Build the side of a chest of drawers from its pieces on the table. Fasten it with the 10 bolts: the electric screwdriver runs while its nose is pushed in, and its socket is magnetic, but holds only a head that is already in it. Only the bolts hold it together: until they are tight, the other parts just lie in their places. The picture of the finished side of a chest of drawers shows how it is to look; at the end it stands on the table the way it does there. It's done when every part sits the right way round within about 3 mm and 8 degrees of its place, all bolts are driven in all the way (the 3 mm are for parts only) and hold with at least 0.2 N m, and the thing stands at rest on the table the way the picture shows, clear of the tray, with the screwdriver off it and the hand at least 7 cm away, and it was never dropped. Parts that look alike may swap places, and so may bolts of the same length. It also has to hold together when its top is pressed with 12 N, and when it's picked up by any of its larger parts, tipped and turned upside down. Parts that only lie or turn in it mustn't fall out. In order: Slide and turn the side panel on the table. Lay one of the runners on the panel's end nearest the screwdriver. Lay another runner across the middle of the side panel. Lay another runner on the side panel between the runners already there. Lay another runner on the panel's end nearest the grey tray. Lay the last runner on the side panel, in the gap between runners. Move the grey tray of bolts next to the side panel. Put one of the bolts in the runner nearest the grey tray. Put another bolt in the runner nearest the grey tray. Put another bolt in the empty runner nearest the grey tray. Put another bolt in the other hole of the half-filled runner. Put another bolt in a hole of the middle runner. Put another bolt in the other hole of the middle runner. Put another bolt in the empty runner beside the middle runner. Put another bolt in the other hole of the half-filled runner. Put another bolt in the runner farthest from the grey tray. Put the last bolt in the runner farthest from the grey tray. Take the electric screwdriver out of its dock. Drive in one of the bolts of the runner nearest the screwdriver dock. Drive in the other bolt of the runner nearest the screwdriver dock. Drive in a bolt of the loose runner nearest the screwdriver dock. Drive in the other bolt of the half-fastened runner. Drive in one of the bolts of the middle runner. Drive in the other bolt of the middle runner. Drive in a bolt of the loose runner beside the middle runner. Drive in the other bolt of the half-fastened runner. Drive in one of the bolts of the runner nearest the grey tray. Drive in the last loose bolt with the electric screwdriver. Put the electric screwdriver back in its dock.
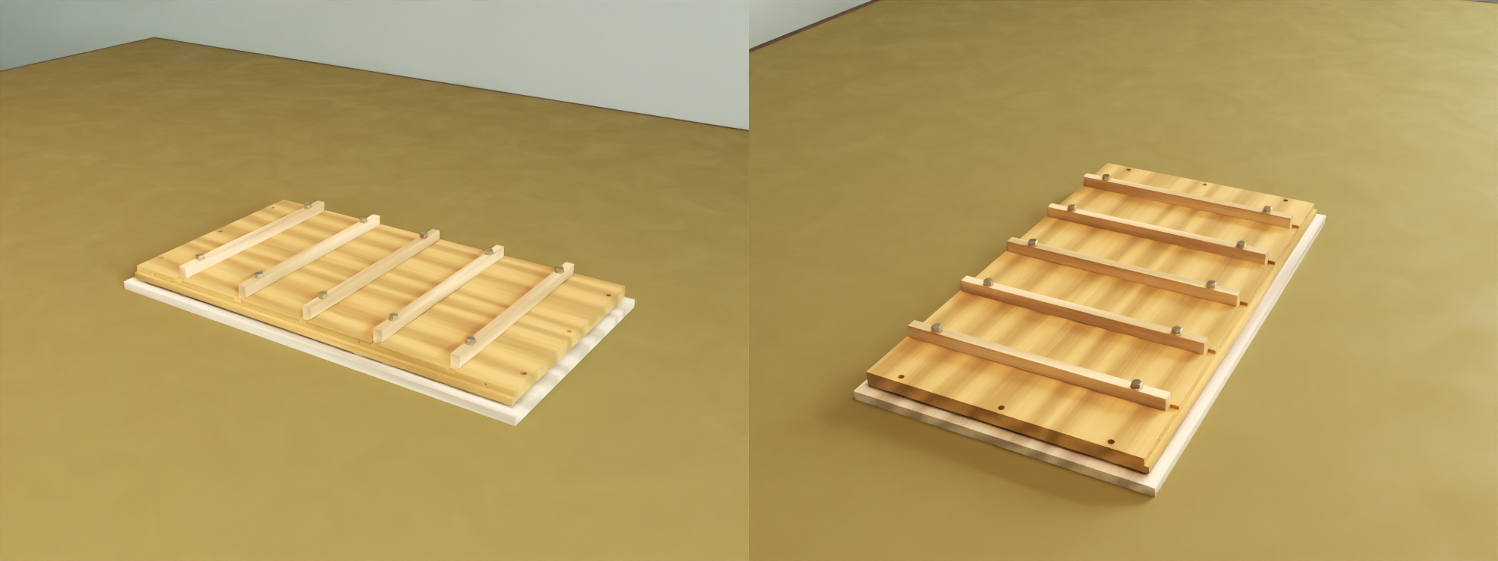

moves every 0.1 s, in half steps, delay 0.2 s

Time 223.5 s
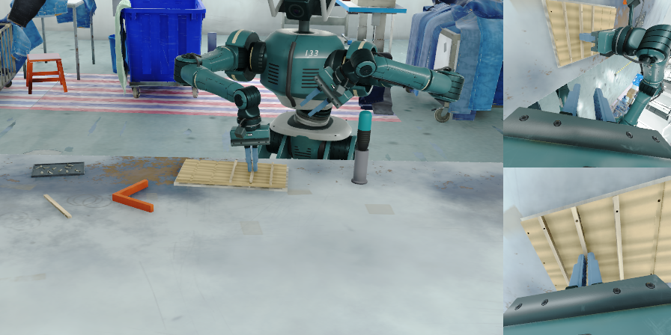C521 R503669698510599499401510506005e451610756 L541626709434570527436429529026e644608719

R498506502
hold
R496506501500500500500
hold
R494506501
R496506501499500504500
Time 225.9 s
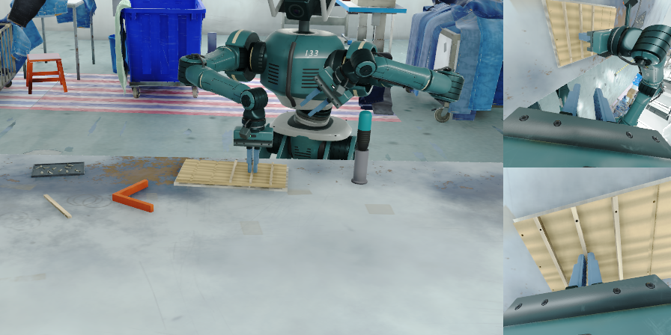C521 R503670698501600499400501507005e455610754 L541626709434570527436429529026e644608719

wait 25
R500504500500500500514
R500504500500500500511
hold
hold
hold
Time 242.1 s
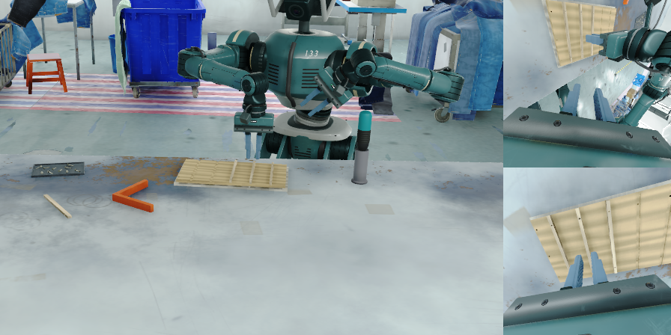C521 R503657699501600499400501507016e454602755 L541626709434570527436429529026e644608719

R500480500
hold
hold
hold
hold
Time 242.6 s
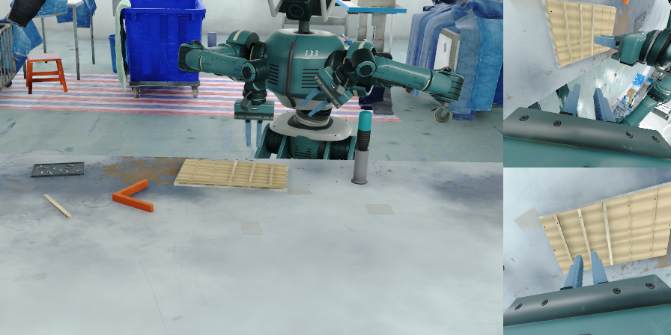C521 R503650699501600499400501507016e455600755 L541626709434570527436429529026e644608719

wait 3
B500499501
B501496502
B502493503
B502490505
B503488506
B504485508
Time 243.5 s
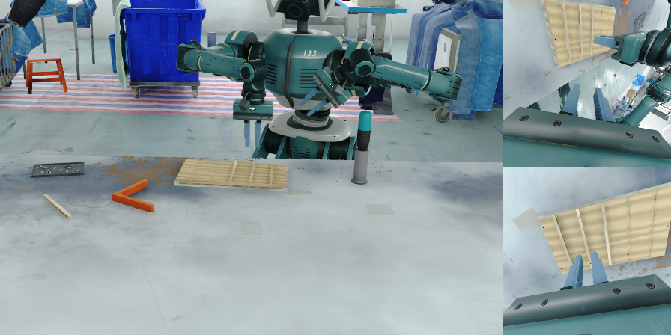C521 R502650699501600499400501506016e453600755 L539626710434570526436429528026e642608721

B504483509
B504480510
B505478511
B506476513
L500500498 B507474514
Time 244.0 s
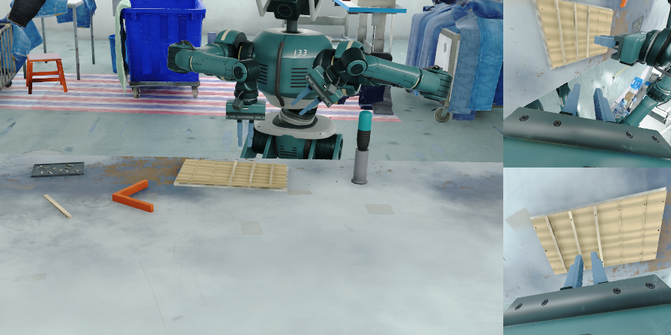C521 R496650699501600499400501502016e445600753 L532626711433570524435429526026e635608726

B507472515
B507470515
B508468516
B508467517
B508465518
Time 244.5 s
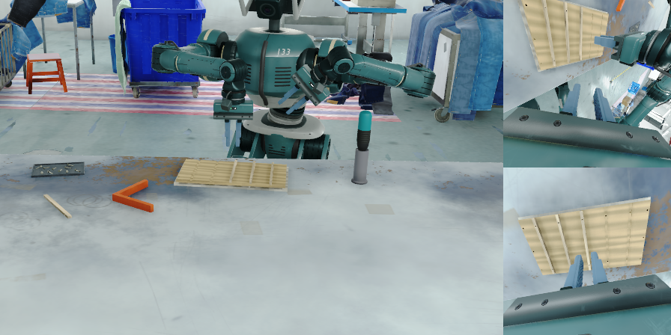C521 R486650698501600499400501496016e432600750 L522626713432570520433429522026e624608733

B509464519
B509463519
B509462520
B510461520
B510461520
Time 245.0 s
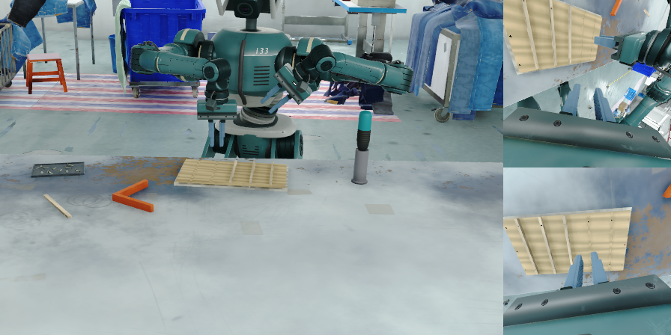C521 R474650697501600499401500489016e416600744 L509626714430570515432429517026e609608742

B510462520
B510461520
B509461520
R500500500 B509462520
B509462520
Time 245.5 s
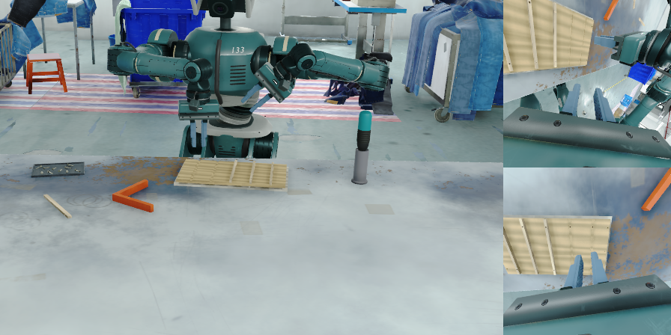C521 R461650695501600499402501481016e400600737 L495626714429570509431429511026e592608750

B509463519
B509464519
B509465519
B509466517
B508468516
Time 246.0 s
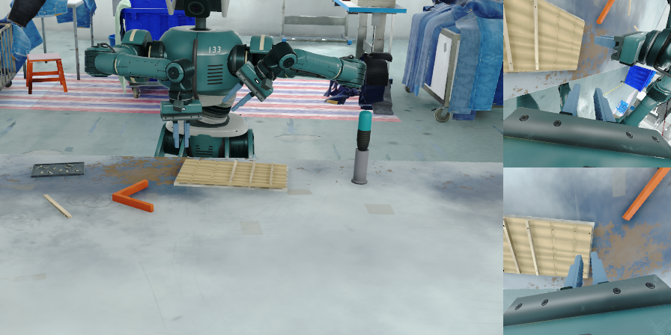C521 R448650691501600499404501473016e385600729 L480626714429570503430429506026e576608757

B507470516
B507471515
B507473514
B506475513
B505478512
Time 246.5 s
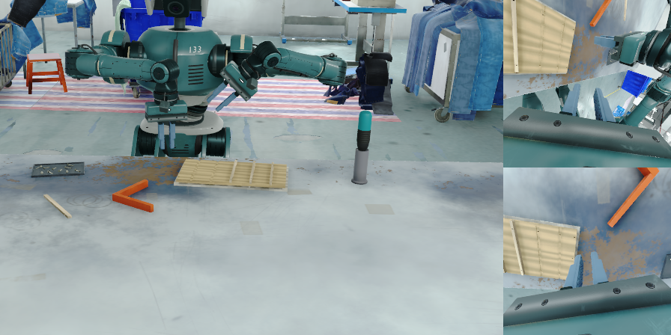C521 R440650688501600499405501468016e373600722 L470626712429570500430429502026e562608761

B505479511
B504482509
B504485508
B503487507
B502489505
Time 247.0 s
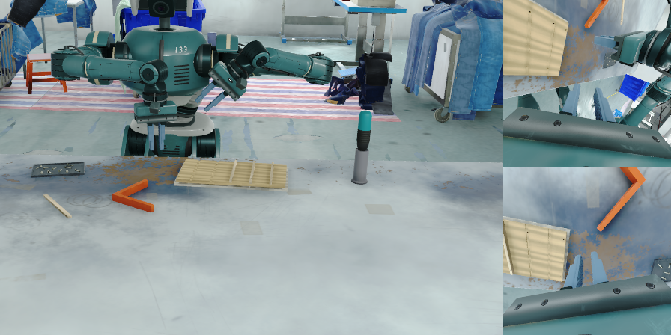C521 R434650686501600499407501464016e366600717 L463626711429570497430429499026e553608764

B502492503
B501495503
hold
hold
hold
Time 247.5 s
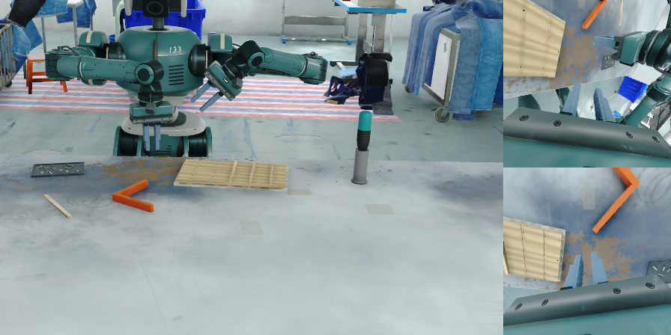C521 R432650685501600499407501463016e364600716 L461626711429570496430429498026e550608764

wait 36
R498500500
R488500500500506500500
R474502497500512500504
R454504493500522500500
R436506494500532500500
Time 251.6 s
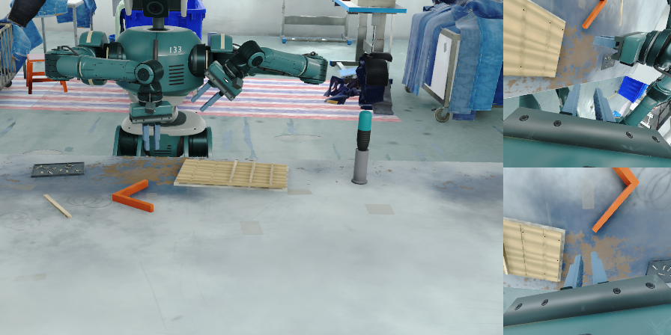C521 R430650685501600499406501466016e361600716 L461626711429570496430429498026e550608764

R418506492500540500500
R408506493502544500500
R402508491502548500500
R401508493500548500505
R401506493500548500500
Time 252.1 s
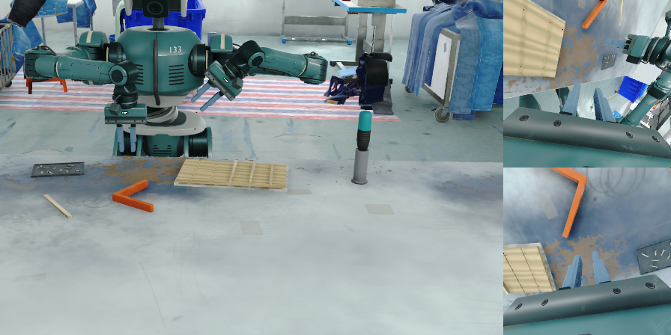C521 R409652683501600499400501500020e341601719 L461626711429570496430429498026e550608764

R402506491502548502500
R404506490502548502500
R404506492500548500500
R403506494500546500500
R404506492500546500505
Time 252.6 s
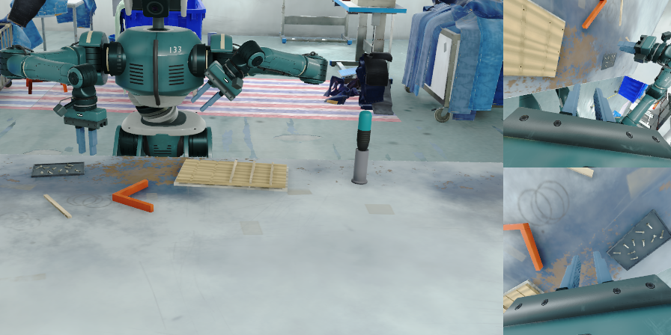C521 R383654681500600499411500546025e322602729 L461626711429570496430429498026e550608764

R406506490502548502500
R406506490502548502503e461498535
R402506491500548500500
R402506491500546500500
R402506489500546500500
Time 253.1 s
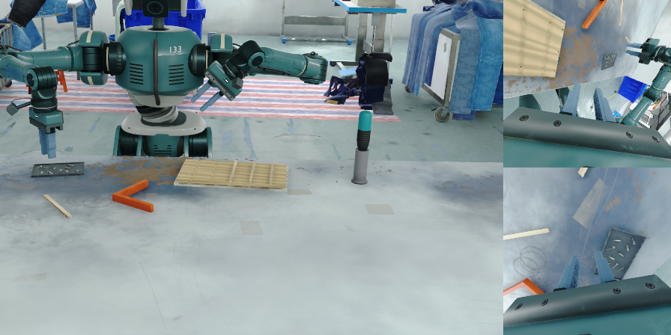C521 R356655678500600500441500581029e310603739 L461626711429570496430429498026e550607765

R404506490500548502500
R404506490500548502500
R404508492500546500500
R410512493500542500504
R424518492500536502500
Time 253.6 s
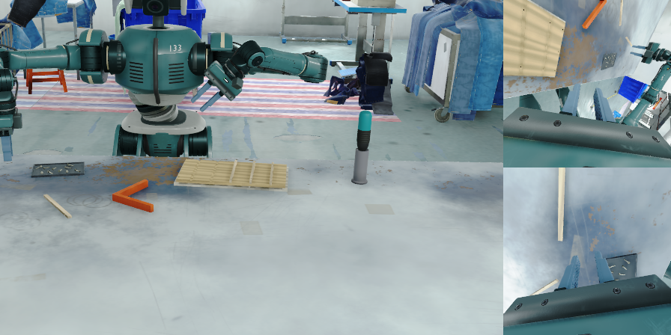C521 R327657675500600500488500599029e303605747 L461626711429570496430429498026e550607765

R442524493500528502500
R464526497500518500500
R484522499500510500504
R496514499500502502497
R500508500
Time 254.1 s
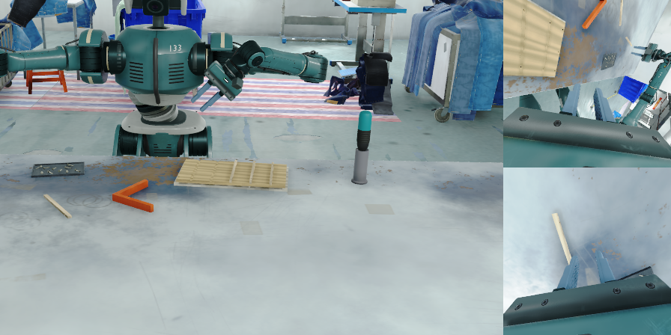C521 R313663673500600500511500599033e302607748 L461626711429570496430429498026e550607765

hold
hold
hold
hold
hold
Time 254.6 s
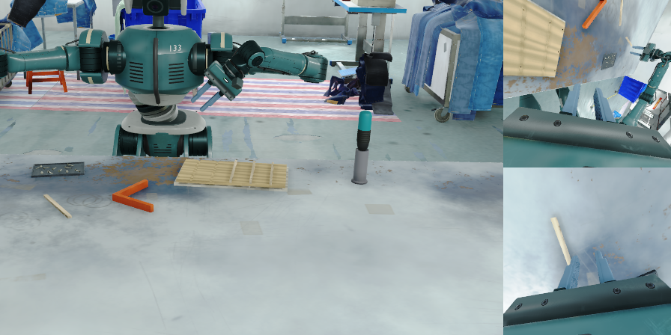C521 R313664673499600500510500599030e302608748 L461626711429570496430429498026e550607765

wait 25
R503502496
R506504491500500498503
R514506482
R519508475500502500492
R527512466
R530514459500502500495
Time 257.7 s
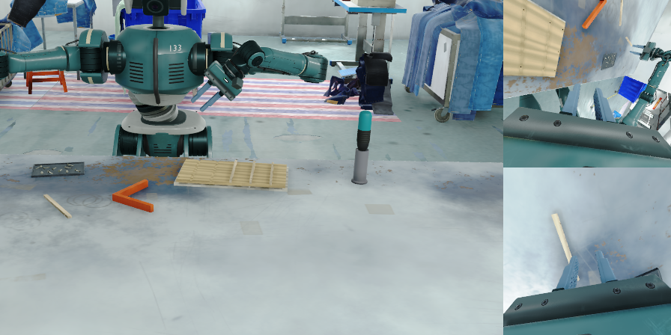C521 R316666670500600501511499599028e305608744 L461626711429570496430429498026e550607765

R530516459
R525520466
R516520479
R510520488
R505520493
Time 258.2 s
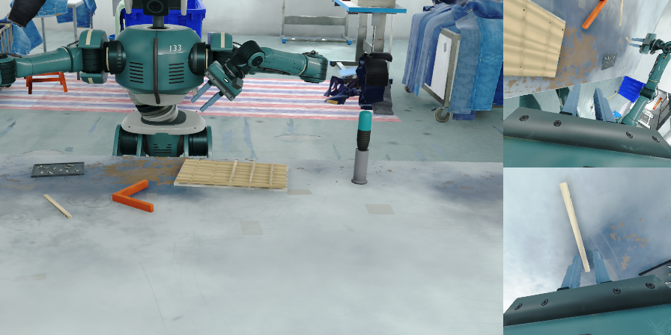C521 R323670661500600501512499599023e314611735 L461626711429570496430429498026e550607765

R500518498
R500512500
R500506500
R500504500
hold
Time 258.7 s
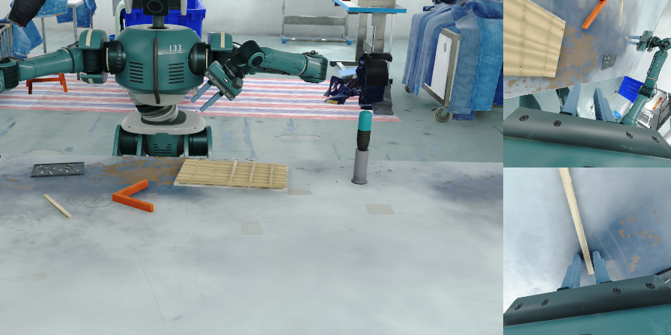C521 R324674660500600501512499599023e315612734 L461626711429570496430429498026e550607765

hold
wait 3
R500500500500502500477
hold
R500500500500500500500
hold
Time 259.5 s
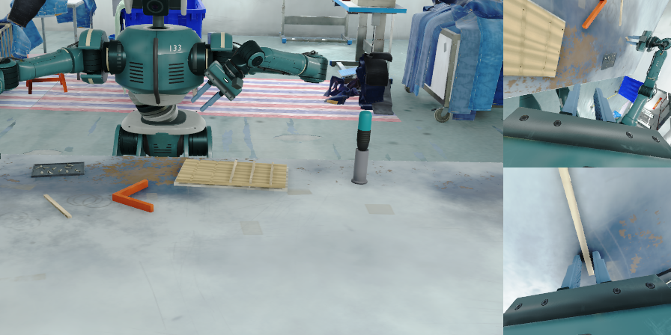C521 R324675660500600501512499599014e315612734 L461626711429570496430429498026e550607765

hold
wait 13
R500498500 L496500499
R500496500 L486500497
R500490500 L471498492
R500484502 L452494485
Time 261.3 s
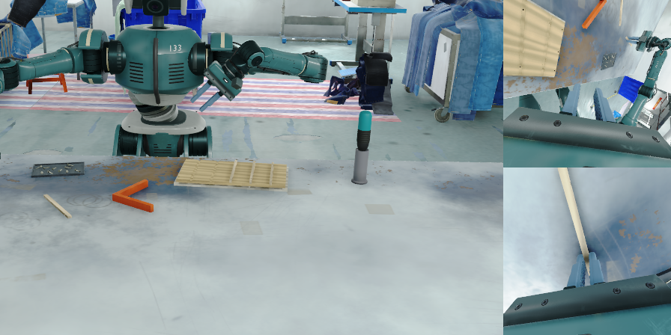C521 R324674660500600501512499599009e315612734 L459626710429570496430429498026e550607764

R502478502500498500500 L434492481
R507472505500494498500 L419492478
R520468512499488494500 L409492476
R535468521498478489500 L407490474
R551466530497466485500 L407490474
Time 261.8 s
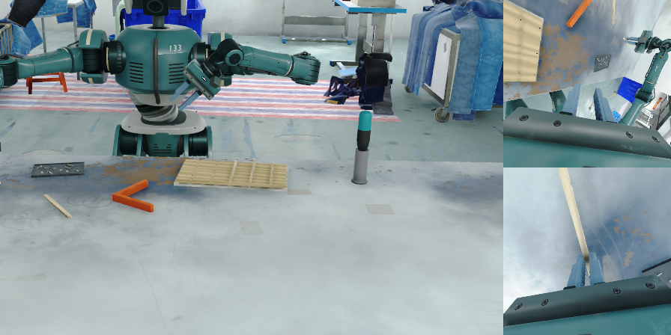C521 R326668661502600500507500600009e313610736 L441624705429570496430429498026e539605748

R568466539496456479500 L407492474e432478440
R577466545496452477500 L411494477
R580466548494450477500 L420498481
R580466550490448476500 L432506485
R580466550488450475500 L443514489
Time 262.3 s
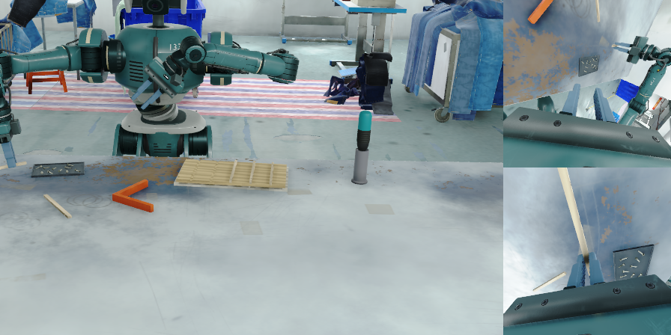C521 R344658673520598500468507594009e306608743 L416623699429570496430429498026e521601732

R580466550486452475500 L459520492
R582464550482450476500 L474520497
R582464548480452476500 L484514499
R580466548480454476500 L492508498
R578466550478454475500 L496504497
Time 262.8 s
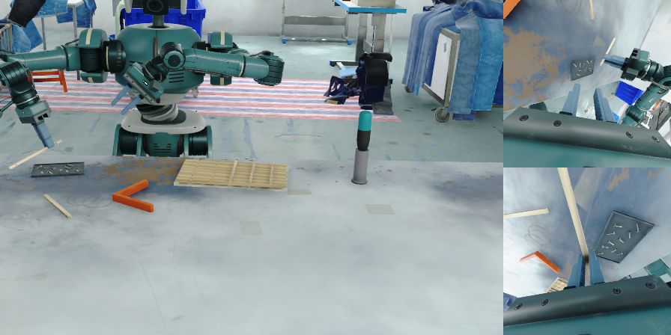C521 R365648687541591500432531567009e302609749 L405627697429570496430429498026e513602727

R578464550476454475500
R580464550472456474500
R578464548472458474500e497500504
R571466544474462477500
R564468539474468479500
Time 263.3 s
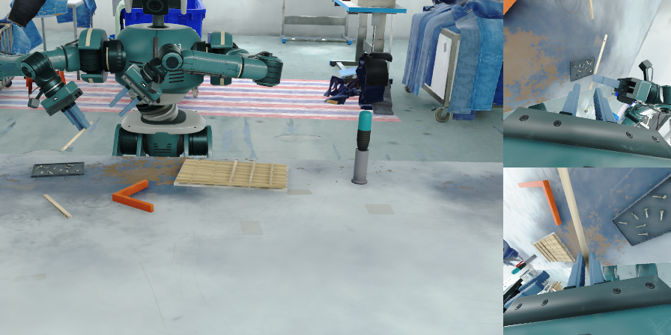C521 R386639701561579501423559523009e300610750 L405627697429570496430429498026e512602727

R551476532479476484500
R532484522486484489500
R518492512493490495500
hold
hold
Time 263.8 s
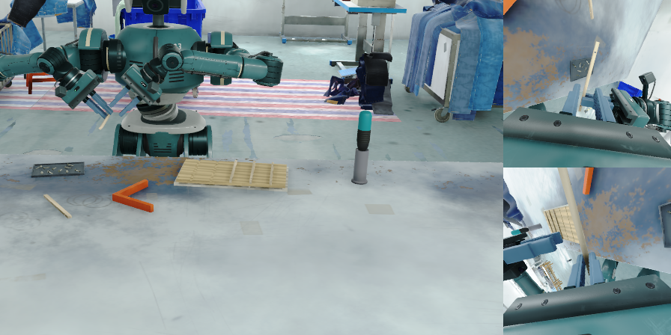C521 R398633708571571502429571496009e301611749 L405627697429570496430429498026e512602727

R500500500
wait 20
L500502502500500500497
L498504502
L493510503500500500496
L487516504
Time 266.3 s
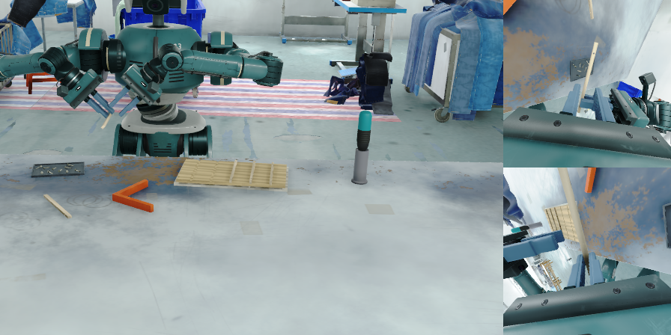C521 R398633709571571502429571496009e301611749 L405628697429570496430429498023e512602727

L483520503500502498500
L484518501
L488514500
L492510500
L494506501500500500503
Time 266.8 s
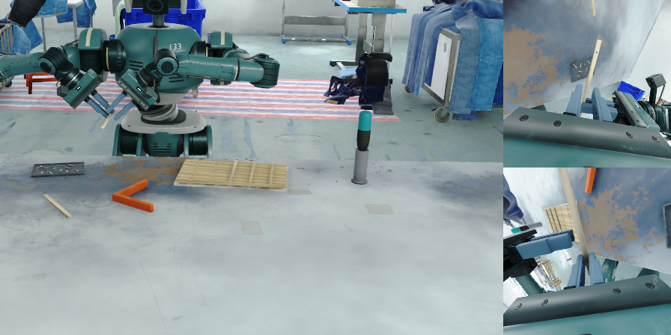C521 R398633709571571502429571496009e301611749 L401632697429571497429429499019e509604726

L496504501
hold
L500500500500500500496
hold
hold
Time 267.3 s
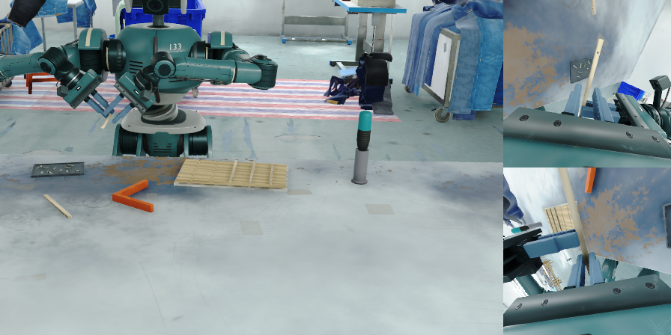C521 R398633709571571502429571496009e301611749 L400633698429571497429429499018e508604725

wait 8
L502498500
hold
hold
L500500500500500500482
hold
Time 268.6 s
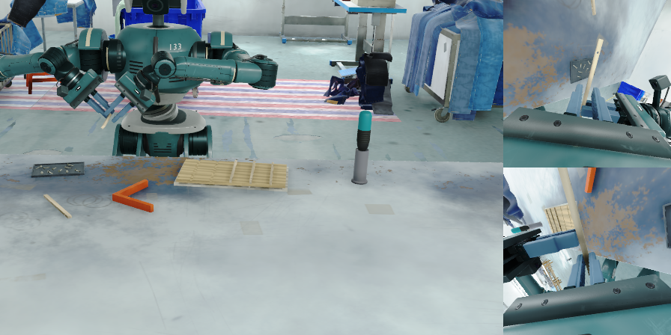C521 R398633709571571502429571496009e301611749 L400633698429571497429429499018e509604725

hold
hold
hold
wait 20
L500500500498500500514
L500500500498500500507
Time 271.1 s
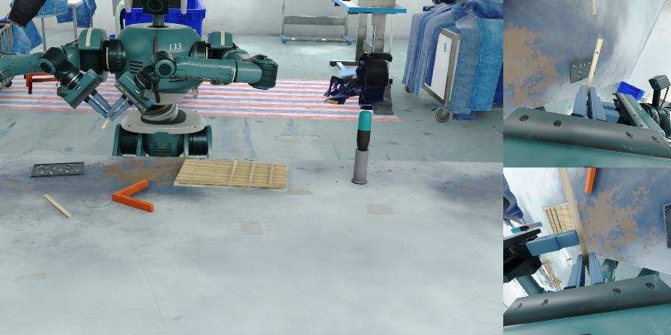C521 R398633709571571502429571496009e301611749 L400633698429571497429429499005e509604725

L500500500500500500500
L500500500
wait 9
L498502500
L496504499
L496504499
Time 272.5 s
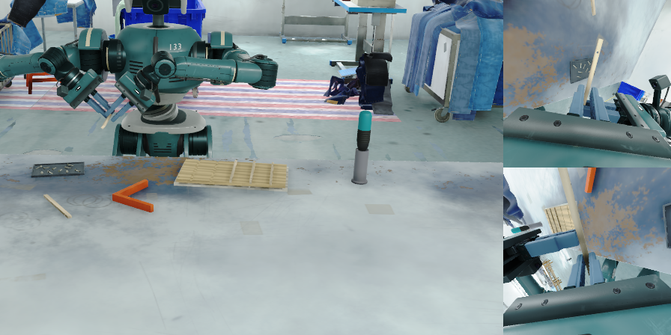C521 R398633709571571502429571496009e301611749 L400633698429571496429429499012e509604725

hold
hold
L500500500500500500488
hold
hold
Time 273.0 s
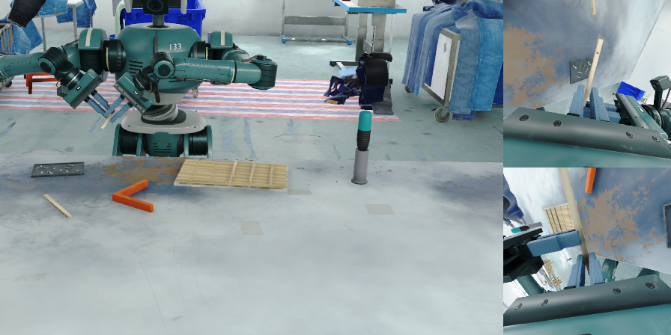C521 R398633709571571502429571496009e301611749 L399634697429571496429429499006e508604725

hold
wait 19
R498500500500500500517
hold
hold
hold
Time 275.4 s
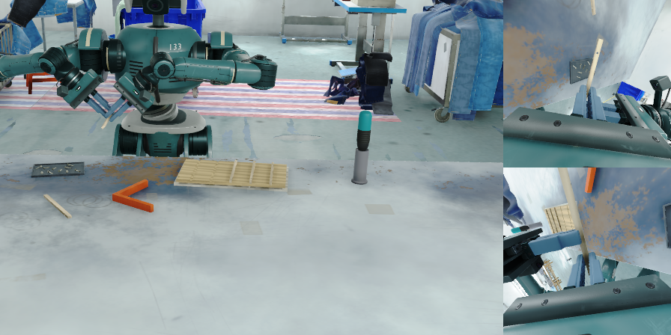C521 R398633708571571502429571496018e301611749 L399634697429571496429429499005e508604725

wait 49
R498498500
R496494501
R490490500
R484484499
R480480498 L508504502500500498500
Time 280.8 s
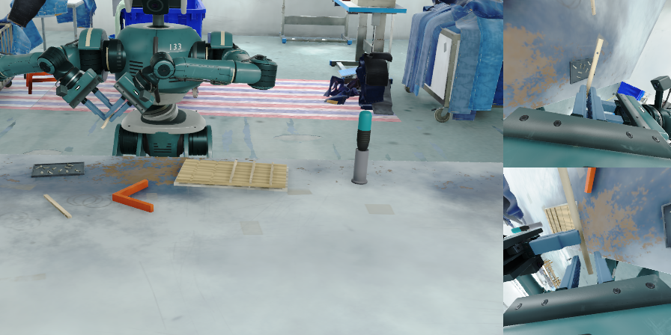C521 R397633709571571502429571496026e301611750 L399634697429571496429429499005e508604725

R478478500 L518508503499500494500
R478478500 L538516503498502487500
R480480498 L558524505499502482500
R488486498 L578534509501504476500
R494494501 L592542509500504469500
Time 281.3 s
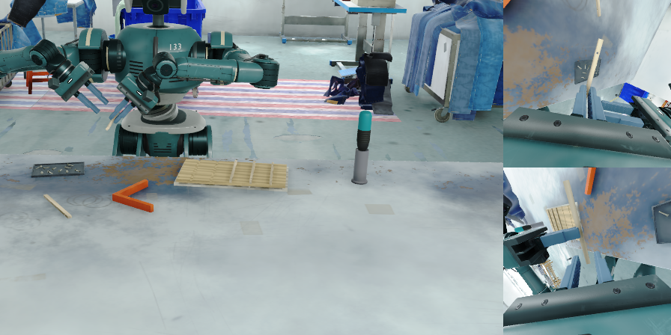C521 R392627708571571502429571496026e299609753 L406636698434575496425434500005e513603727

R496498501 L598546511500504467500
L600544511500506467500
L600542511500506465500
L599542513500504465500e532486524
L595542512500504467500
